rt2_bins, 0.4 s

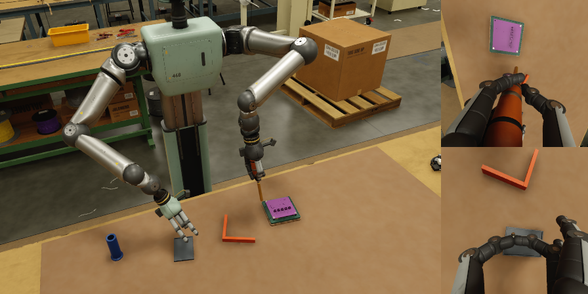R 503 -165 90, 21 43 -88, 98 -5 22, 0, tips 0 -9 129, 23 78 145, 0 5 130, -23 78 145. L 503 139 247, 18 7 -98, 98 -6 17, 22, tips 0 18 145, 23 7 142, 0 -22 147, -23 7 142. Base. Camera 1501 -323 1190, -77 25 -59, 34 94 -5

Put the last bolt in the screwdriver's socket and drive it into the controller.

0 105 164 140 220 117 82 255 128 128 127 128 128 128 128 128 128 128 128 128 107 64 142 121 146 84 241 128 128 128 128 129 128 128 128 128 128 127 128 128 128 128
